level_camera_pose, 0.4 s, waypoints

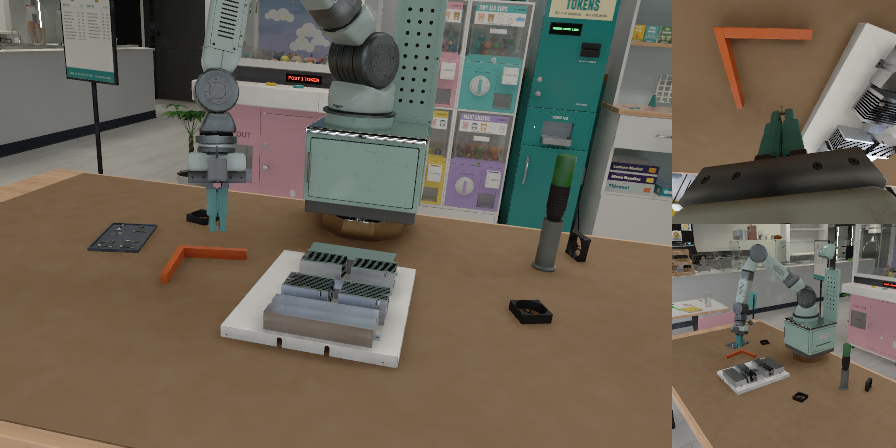R -184 325 891, 5 98 -19, 97 0 23, 6. Camera 428, 2 33 94, 100 -7 0
R454581473505598481597500523006

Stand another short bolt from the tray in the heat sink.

R475579468529592473570499572003
